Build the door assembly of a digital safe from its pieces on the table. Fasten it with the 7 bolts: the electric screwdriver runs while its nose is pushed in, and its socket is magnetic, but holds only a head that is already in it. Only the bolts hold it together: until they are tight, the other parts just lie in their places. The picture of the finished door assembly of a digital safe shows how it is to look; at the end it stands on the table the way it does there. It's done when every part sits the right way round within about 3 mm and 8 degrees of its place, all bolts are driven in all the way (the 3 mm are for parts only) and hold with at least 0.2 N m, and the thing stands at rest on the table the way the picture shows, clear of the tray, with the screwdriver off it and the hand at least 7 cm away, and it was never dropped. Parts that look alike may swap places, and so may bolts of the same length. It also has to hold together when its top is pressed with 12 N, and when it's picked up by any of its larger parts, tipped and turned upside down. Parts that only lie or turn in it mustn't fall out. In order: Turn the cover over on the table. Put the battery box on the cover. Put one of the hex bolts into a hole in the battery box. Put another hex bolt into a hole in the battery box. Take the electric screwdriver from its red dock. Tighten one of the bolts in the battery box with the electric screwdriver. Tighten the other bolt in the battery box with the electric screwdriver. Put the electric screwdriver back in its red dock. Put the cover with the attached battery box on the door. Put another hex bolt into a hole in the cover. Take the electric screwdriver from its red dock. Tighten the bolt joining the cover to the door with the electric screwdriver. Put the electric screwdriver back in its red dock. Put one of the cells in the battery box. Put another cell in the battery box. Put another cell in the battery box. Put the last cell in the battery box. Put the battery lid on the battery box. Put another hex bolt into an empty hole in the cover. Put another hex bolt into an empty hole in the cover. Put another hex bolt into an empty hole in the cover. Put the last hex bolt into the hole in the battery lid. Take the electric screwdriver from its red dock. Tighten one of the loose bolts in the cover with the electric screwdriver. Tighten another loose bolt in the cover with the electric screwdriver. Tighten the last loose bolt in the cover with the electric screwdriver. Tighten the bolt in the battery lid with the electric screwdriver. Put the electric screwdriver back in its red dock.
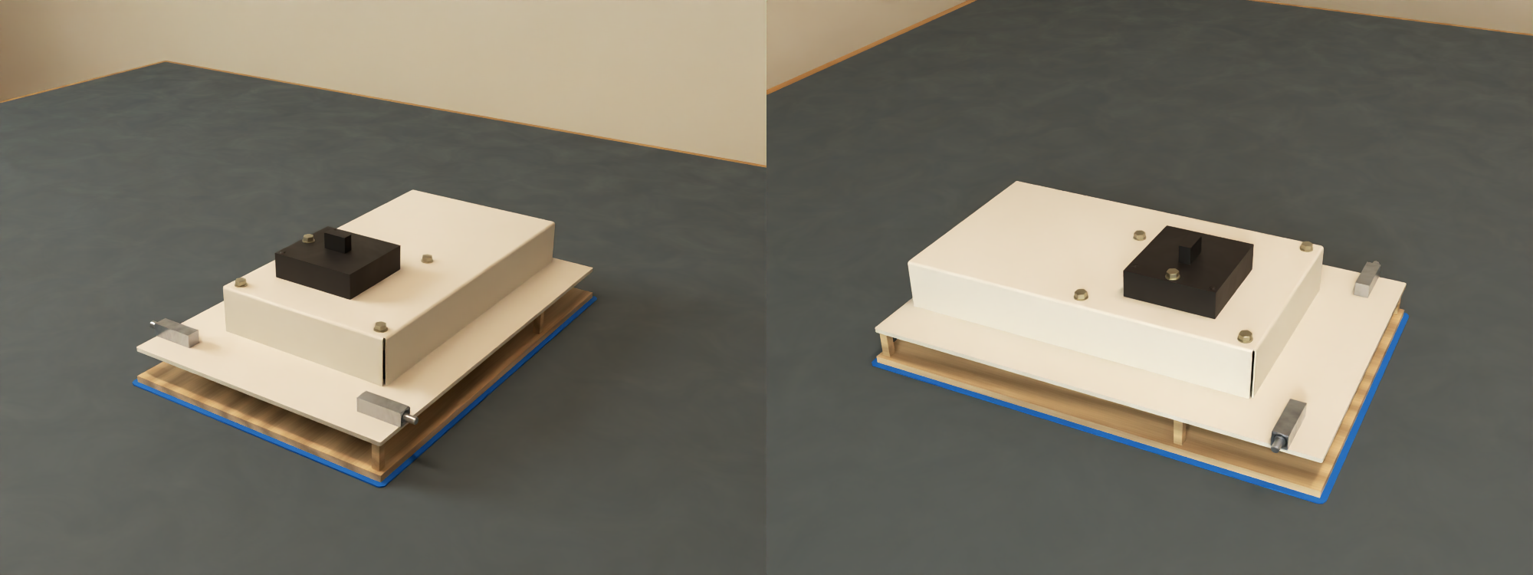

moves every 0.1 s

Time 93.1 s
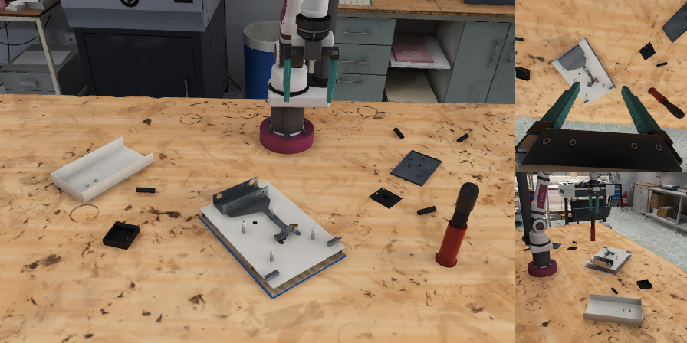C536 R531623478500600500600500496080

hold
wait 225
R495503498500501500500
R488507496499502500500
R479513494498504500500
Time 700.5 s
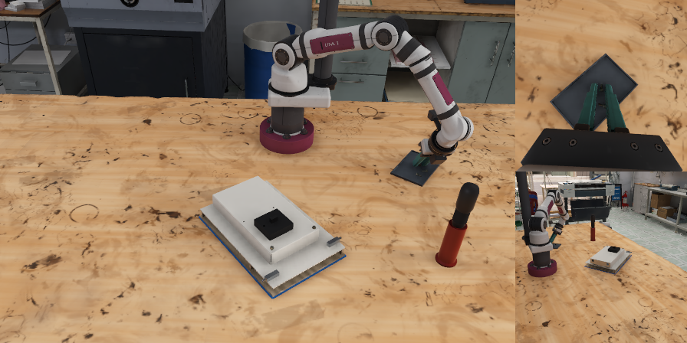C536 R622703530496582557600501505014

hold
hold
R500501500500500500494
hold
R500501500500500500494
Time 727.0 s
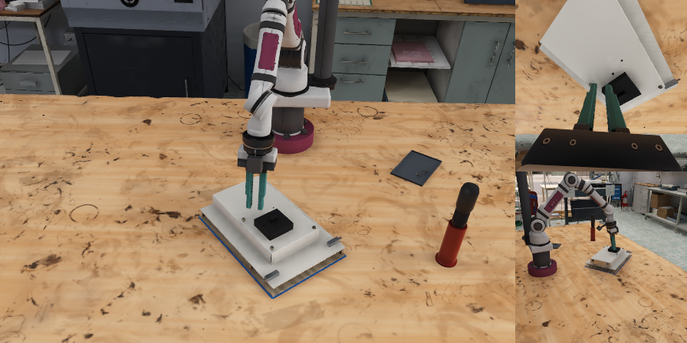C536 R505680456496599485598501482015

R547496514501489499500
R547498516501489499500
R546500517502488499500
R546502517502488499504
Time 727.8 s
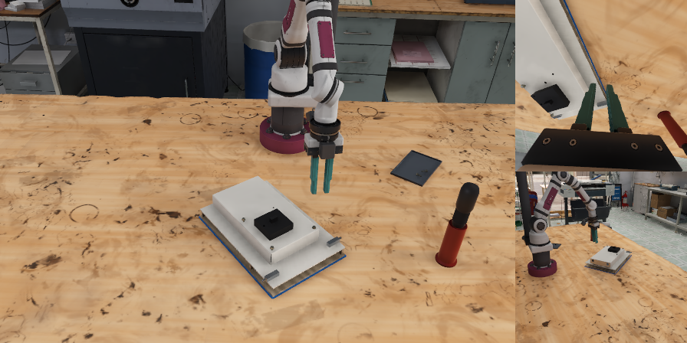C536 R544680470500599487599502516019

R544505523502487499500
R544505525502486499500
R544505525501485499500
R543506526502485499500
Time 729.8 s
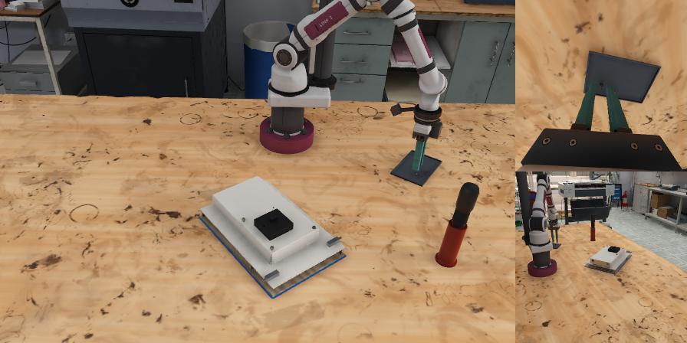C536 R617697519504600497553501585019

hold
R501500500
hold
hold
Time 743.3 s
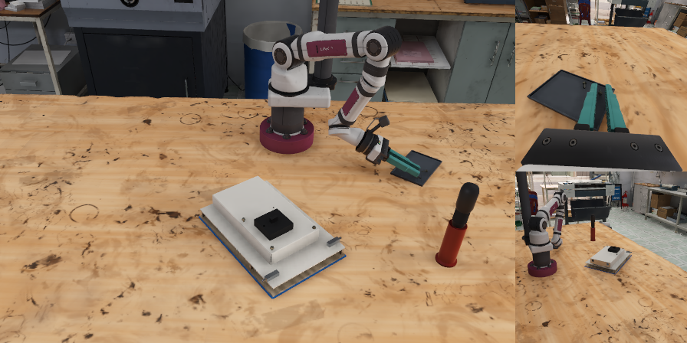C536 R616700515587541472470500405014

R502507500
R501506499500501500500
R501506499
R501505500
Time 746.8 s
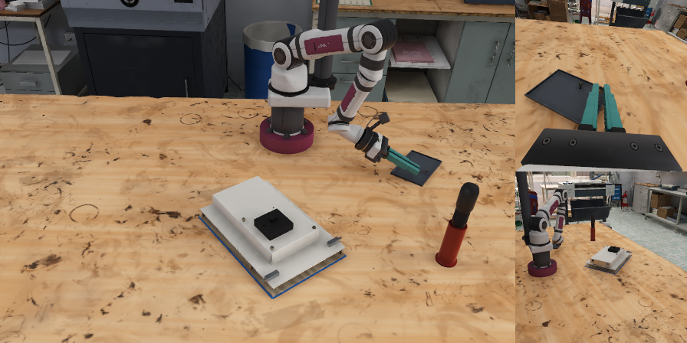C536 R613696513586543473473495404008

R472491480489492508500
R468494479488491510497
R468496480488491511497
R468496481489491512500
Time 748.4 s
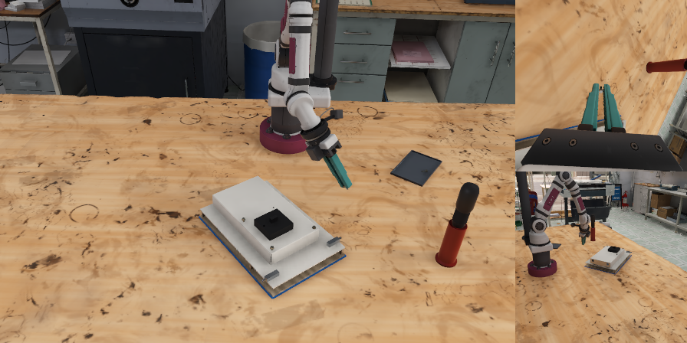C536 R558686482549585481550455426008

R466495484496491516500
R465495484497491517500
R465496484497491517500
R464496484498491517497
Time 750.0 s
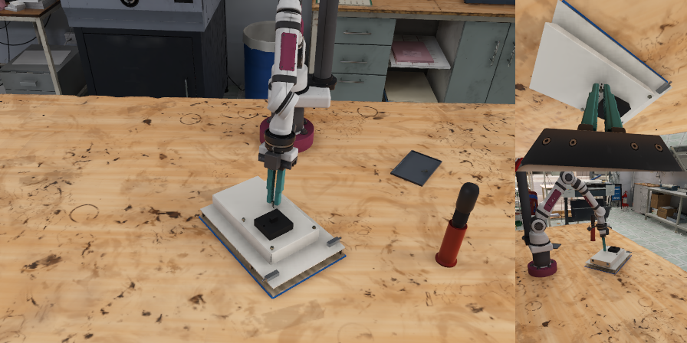C536 R513685466494599487589500454008

hold
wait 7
R500501500
R500502500
R500502500
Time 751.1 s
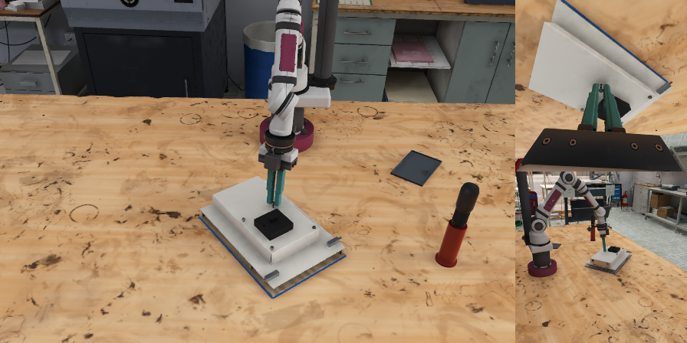C536 R513686466494599487589499454008

R500502500
R500503500
hold
hold
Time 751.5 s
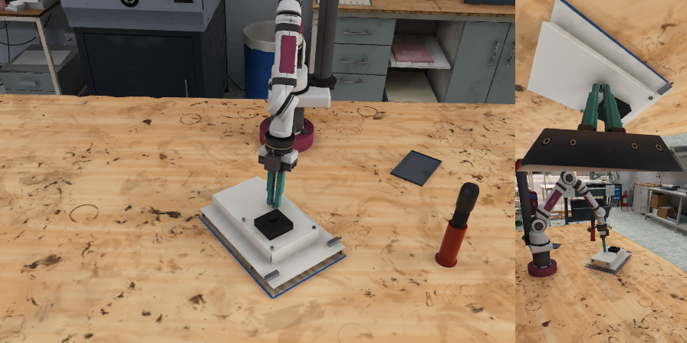C536 R513687466494599487589499454008

R501501500
hold
R500501500
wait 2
R500500500
R500499500
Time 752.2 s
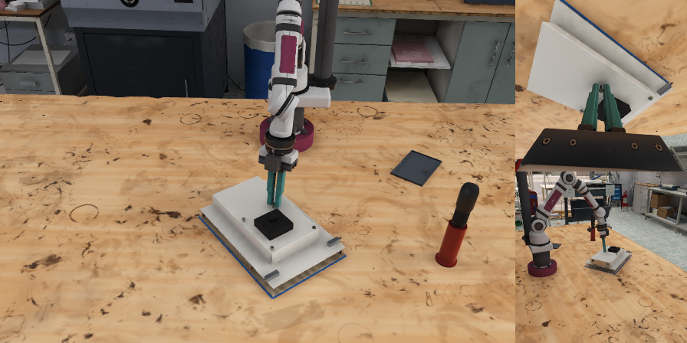C536 R513687466494599487589499454008

R500498500
hold
R501500501
R501501502
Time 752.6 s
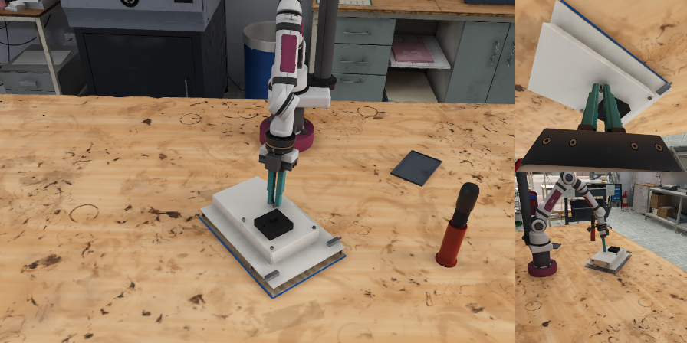C536 R514686466494599487589500454008

R500501501
R500502500
R500503500
hold
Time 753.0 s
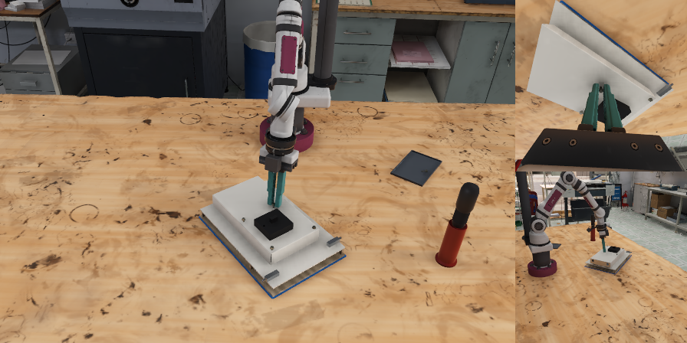C536 R514687466494599487589500454008

R500501500
hold
hold
hold
R500500500501500500500
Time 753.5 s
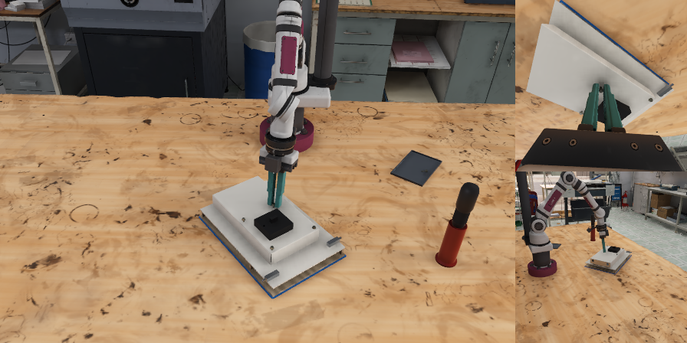C536 R514687466494599487589499454008

R500500500503500500500
R500500500503500499500
R501500500502500499500
hold
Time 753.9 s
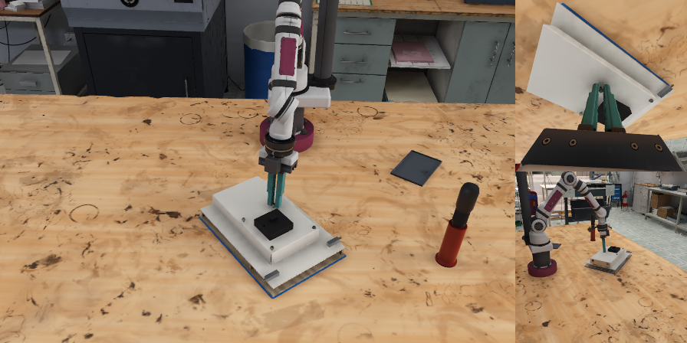C536 R514687466495599490589500454008

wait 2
R500500500500500500497
hold
R500502499
R500503499
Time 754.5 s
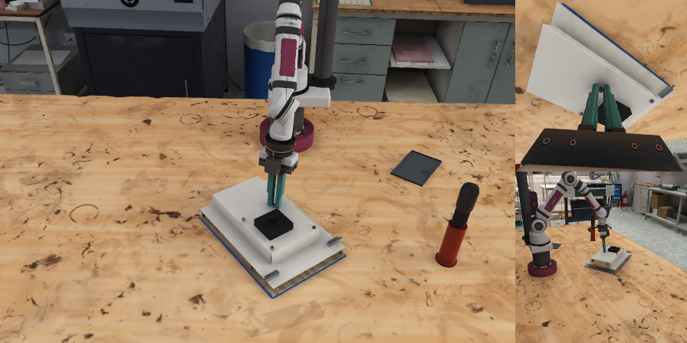C536 R514688466494599491589501454008

R500502499
R500502499
R500502499
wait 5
R500502499
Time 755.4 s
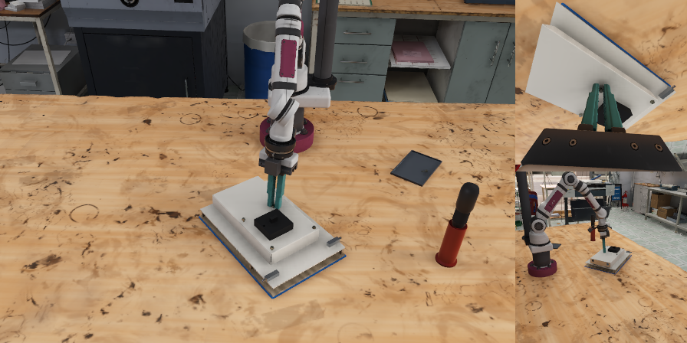C536 R514688466494599491589501454008

R500503499
hold
hold
hold
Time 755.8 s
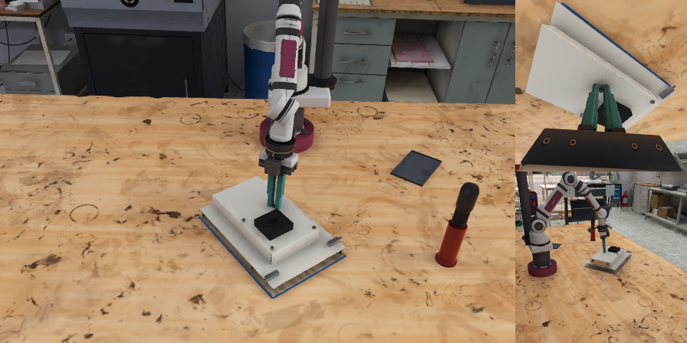C536 R514688466494599491589501454008

hold
hold
R500503500500500500515
R500503500500500500507
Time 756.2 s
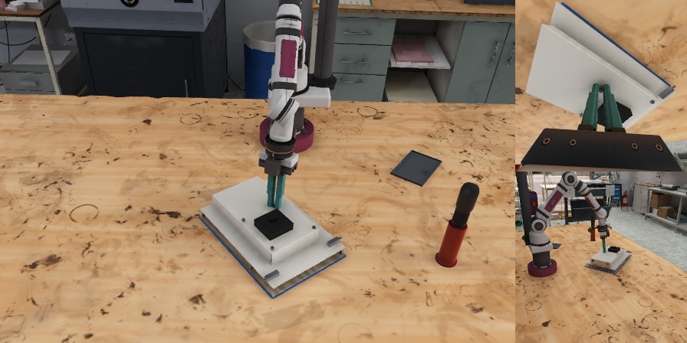C536 R514688466494599491589501454008

hold
hold
hold
hold
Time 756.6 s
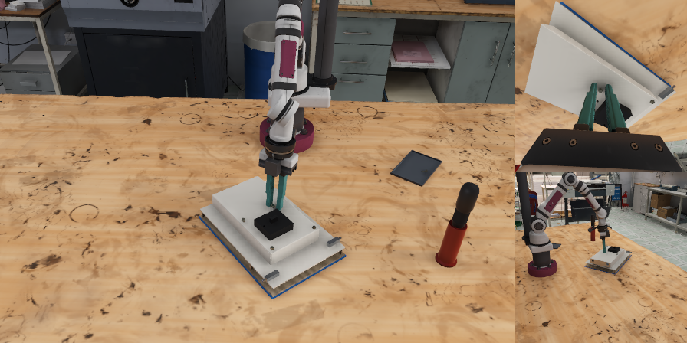C536 R514689466494599491589501454015

hold
hold
hold
hold
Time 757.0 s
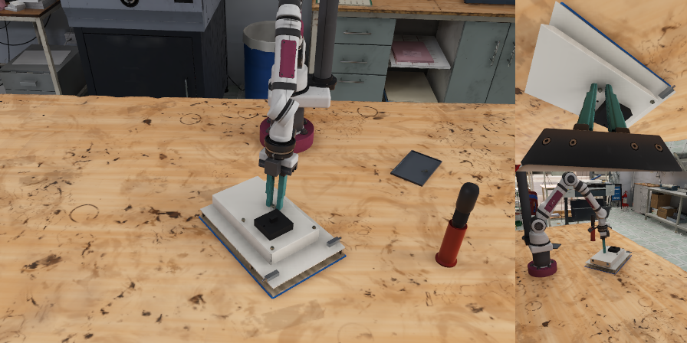C536 R514689466494599491589501454015

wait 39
R500502500
R500495500
R500487501
R507482503500497500500
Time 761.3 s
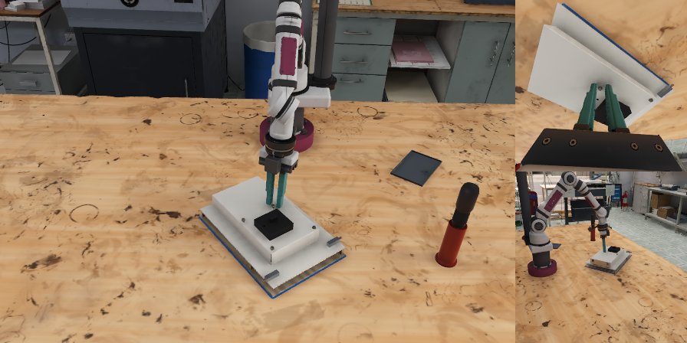C536 R514686466494599491589501454015

R516484506500493500500
R526493509501489500500
R535502512501485500500
R540506514501482499500
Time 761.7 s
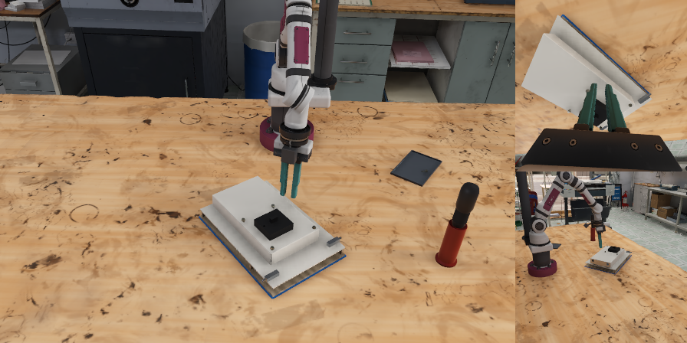C536 R524683470495599490595502468015

R542507515502482499504
R541507516502482499500
R540507516501481499500
R540506516501481499500
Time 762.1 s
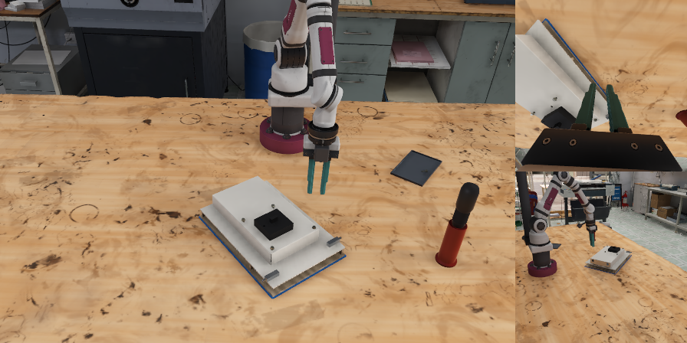C536 R540685475497600491600502492019

R539505517502481499500
R538505517502481499500
R537505517502481499500
R536506517502481499500
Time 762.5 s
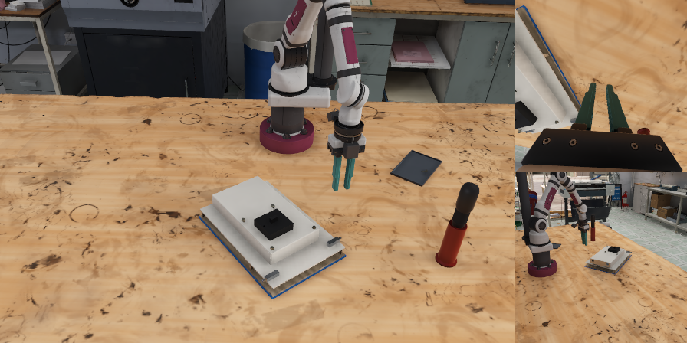C536 R559688483499600493597502523019

R536506517501481499500
R537505517501481500500
R537505518502481500500
R536505519502481499500
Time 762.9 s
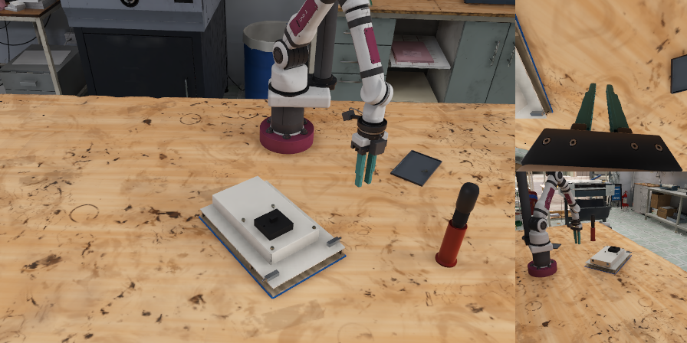C536 R573690489500600494589503546019

R536505519502481499500
R536505520501482500500
R537505521501482500500
R538505521502481499500
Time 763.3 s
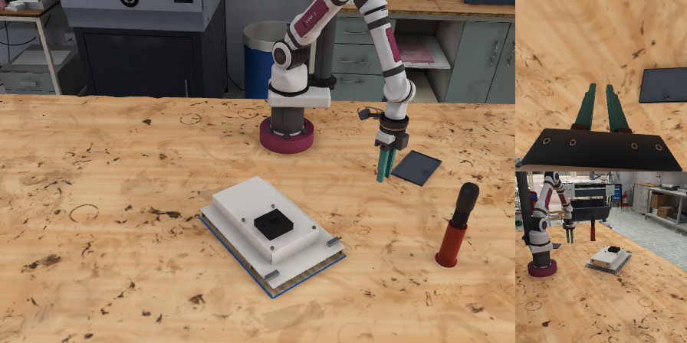C536 R590692499500600496571503571019

R538505522502481499500
R538505524501481499500
R539506525501481500500
R539506527502481500500
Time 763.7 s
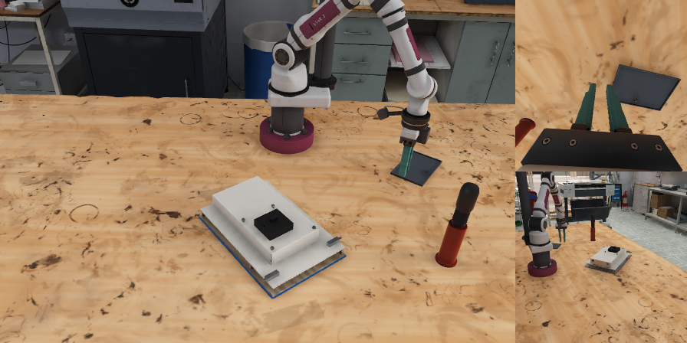C536 R604694508501600497551502586019

R539506527502482500500
R536505524501484499500
R530504521501486499500
R522503515501490499500
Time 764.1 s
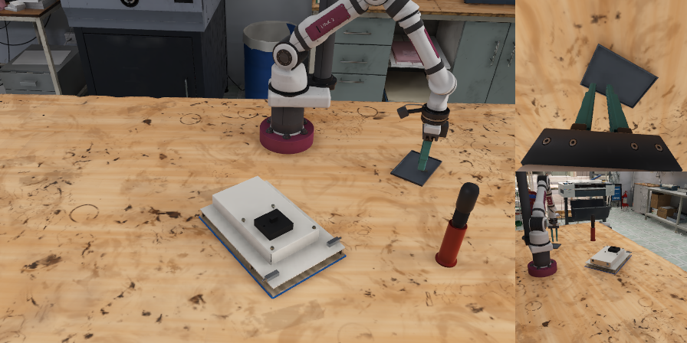C536 R621696520500600499526501596019

R514503510501494499500
R508502505
R504501502500499499500
hold
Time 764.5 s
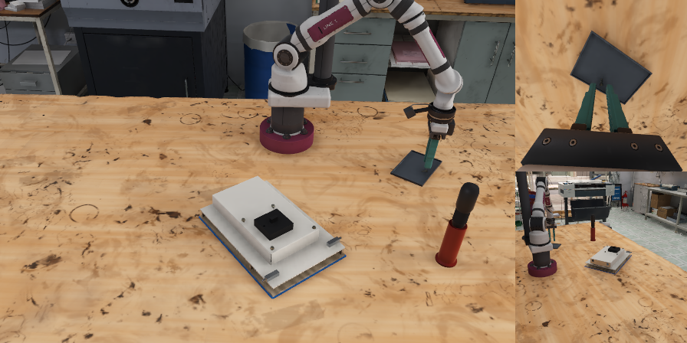C536 R626697523500600499521501598019

hold
hold
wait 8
R500500500500500500495
R500504500500499500500
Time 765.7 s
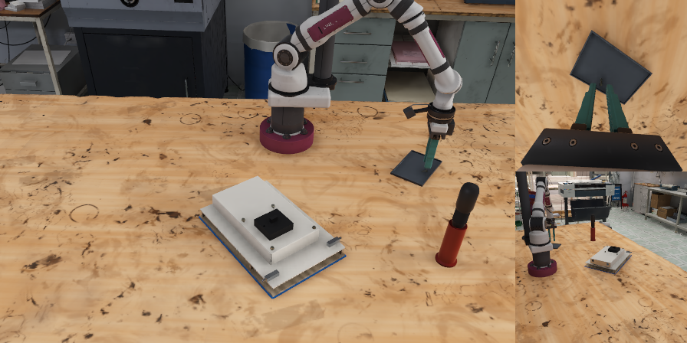C536 R626697523501600499520500598015

R499509500
R499511500500499500500
R499509500500499500500
R500507500
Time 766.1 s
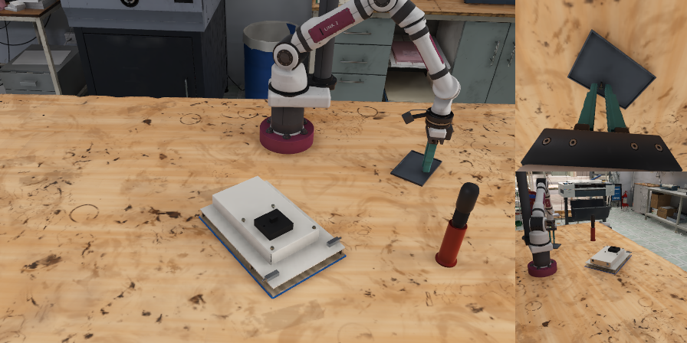C536 R625701523500600500519500598014

R500507500
R500506500
R500505500
R500504500
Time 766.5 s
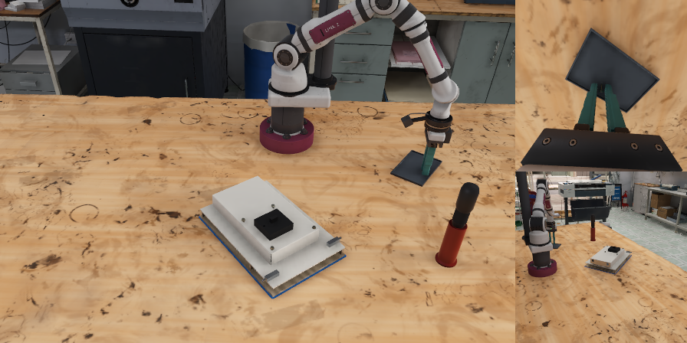C536 R625704523500600500519500598014

hold
R500501500500500500494
hold
R500501500500500500494
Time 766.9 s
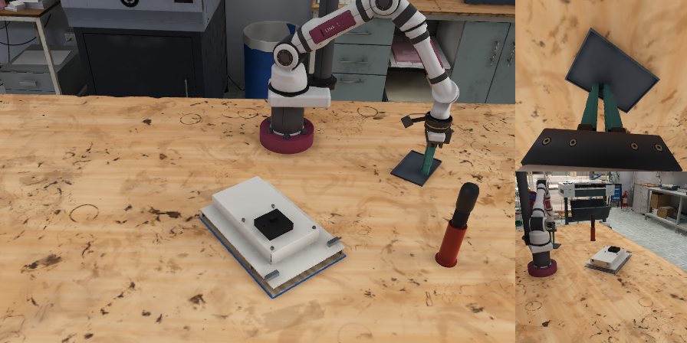C536 R625704523500600500519500598009

R500501500500500500497
hold
R500501500500499500497
R500501500500499500497
R500501500500500500497
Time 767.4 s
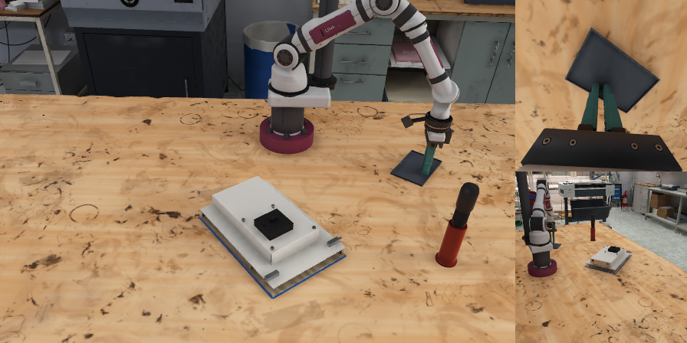C536 R625704523500600500518500598008

R500501500500500500497
R500501500500500500497
R500501500500500500497
R500501500500500500497
R500501500500500500497
R500501500500500500497
R500501500500500500497
R500501500500500500497
R500501500500500500497
R500500500500500500497
R500495500500501500497
R500489501500503500500
R499491502500509500500
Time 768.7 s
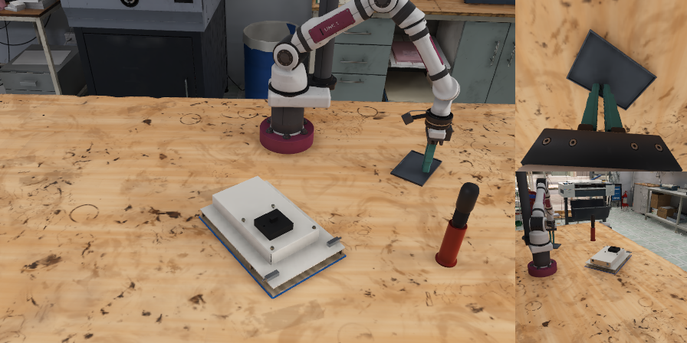C536 R625702523500600500520500598008

R499496502500514500500
R499499502500517500500
R498500503500518500500
R498500503500518500500
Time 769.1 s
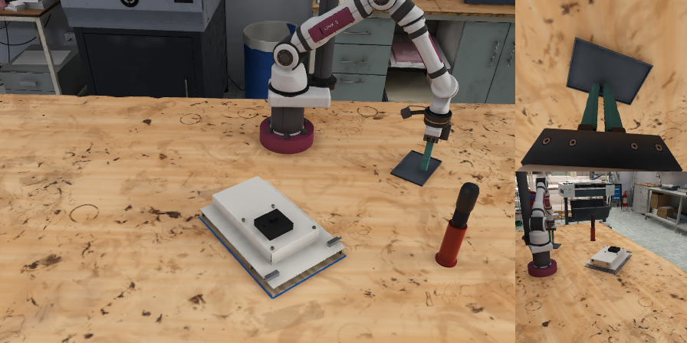C536 R624701524500600499546500589008

R499499503500518500500
R498499503500519500500
R498500503501519500500
R498500503501518500500
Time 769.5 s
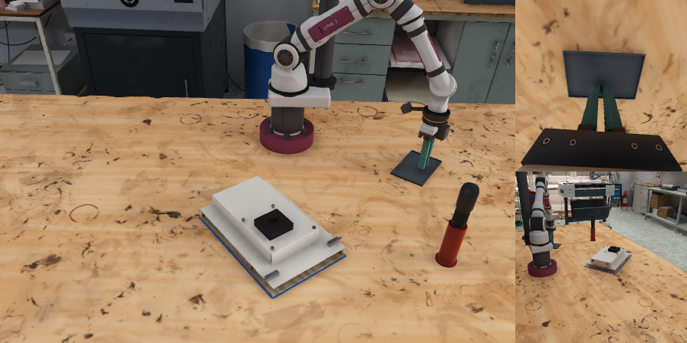C536 R624701525500600500569500573008

R498500503500518500500
R498500503500518500500
R498500503500518501500
R498500503500519501500
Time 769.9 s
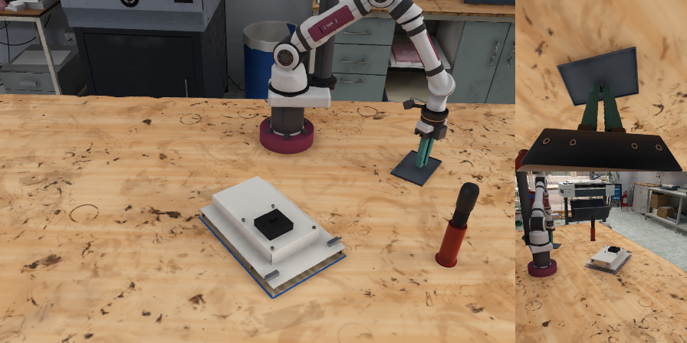C536 R622701526499600499586501551008

R498500503500519500500
R498500503500518499500
R498499502500518500500
R498499502500518500500
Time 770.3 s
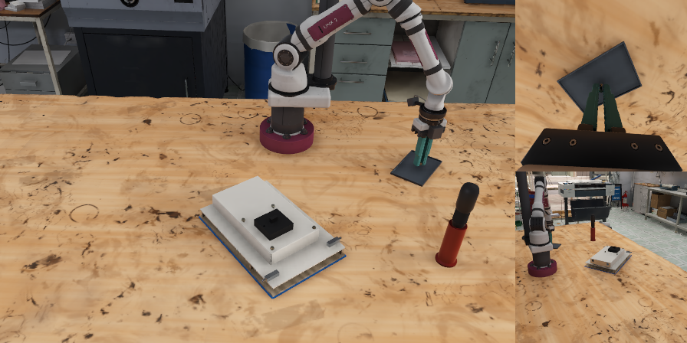C536 R621701527500600499597500526008

R498500503500518500500
R498500503500518500500
R498500502500516500500
R499503502501512500500
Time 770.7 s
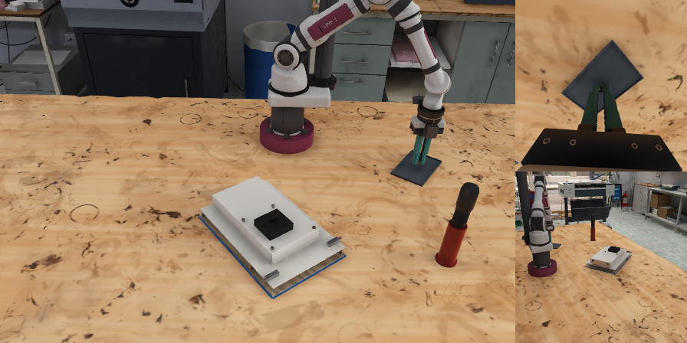C536 R620701528500600500600500501008

R499506502500508500500
R499507501500504500500
R500507500
R500506500
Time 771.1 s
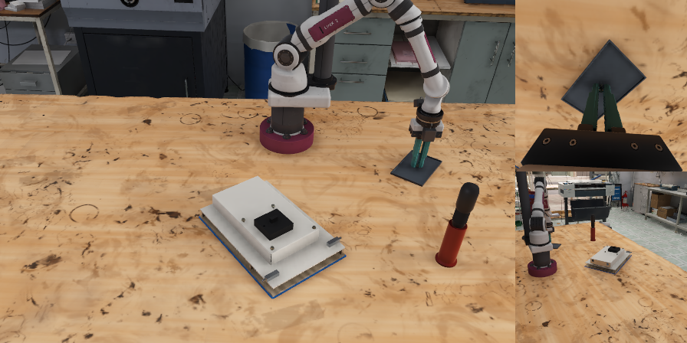C536 R620704528500600500600500496008

R500503500500500500514
R500501500500500500506
hold
hold
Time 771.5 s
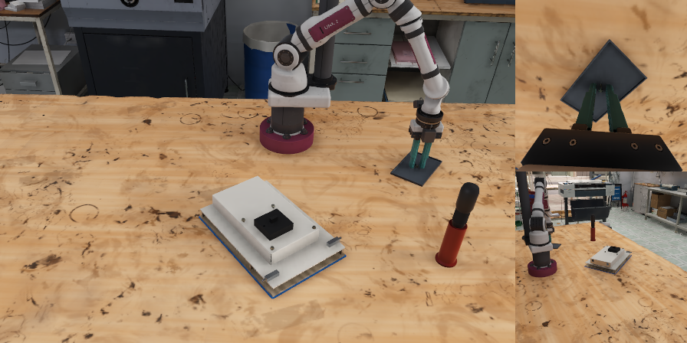C536 R620704528500600500600500496014

hold
hold
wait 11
R500497501
R500490501
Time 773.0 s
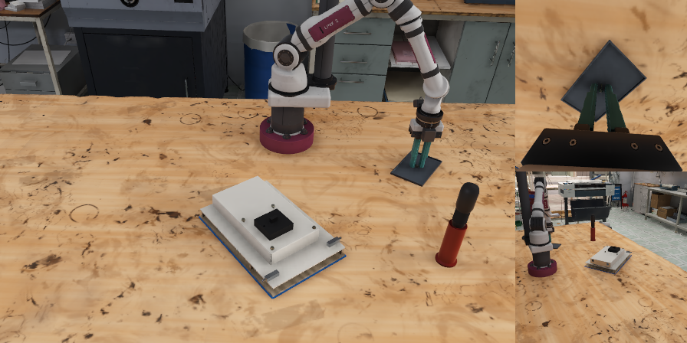C536 R620703528500600500600500496014

R500484500503500500500
R500482500509500500500
R500484500514500500500
R501487500516500500500
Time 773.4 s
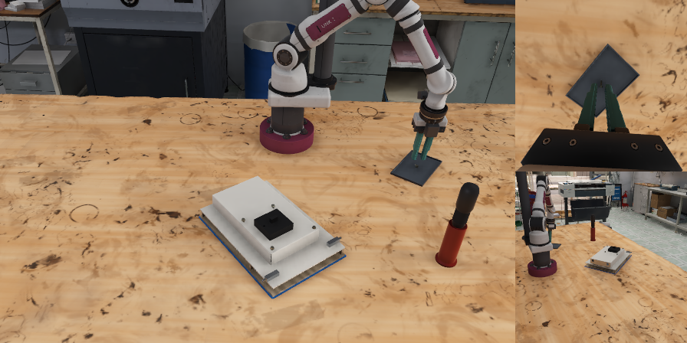C536 R620696528500599514600501496014

R501491499517500499505
R501494499517500499500
R501496500517500499500
R500498500517500499500
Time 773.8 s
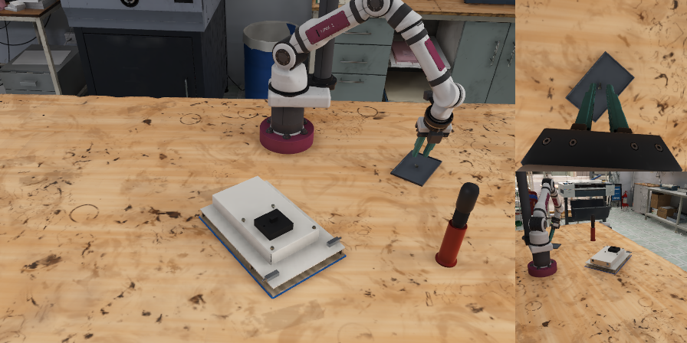C536 R620694528501592539600500496019

R500499499517500499500
R500499499517500499500
R499498499517500500500
R499498499517500500500
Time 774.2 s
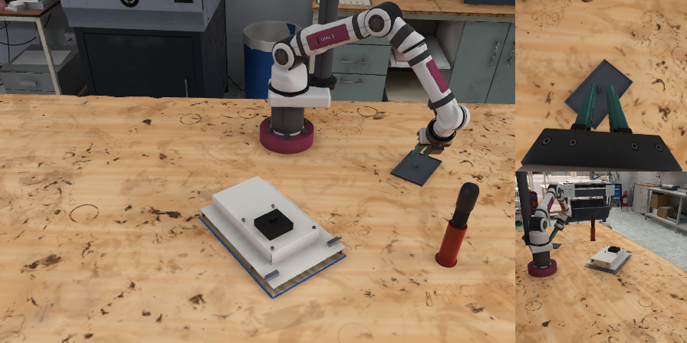C536 R620693528502580560600501496019

R499499499517500499500
R500500499517500499500
R500501498517500500500
R499502498517501500500
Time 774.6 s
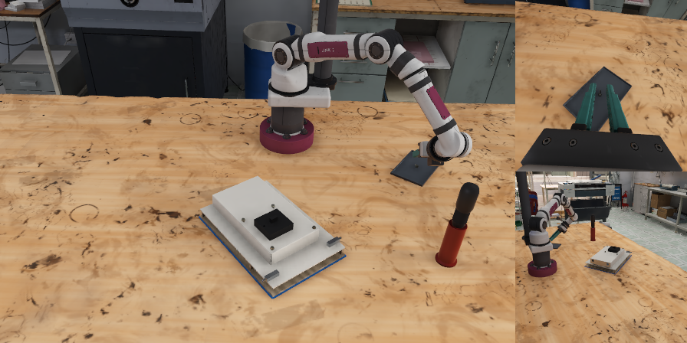C536 R620693527502562579600501496019

R499505498517501499500
R500509498516500499500
R500509499513500499500
R500507499508501499500
